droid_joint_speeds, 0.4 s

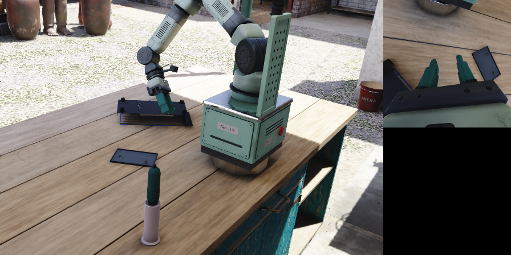R joints 25 59 34 108 -17 61 1, 313 25 873, -63 20 -75, -17 91 39, 42. Camera -594 1245 1478, 50 -77 -40, -82 -57 8

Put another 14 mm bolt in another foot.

[-0.25, -0.09, 0.06, 0.17, -0.31, -0.20, -0.14, 0.55]
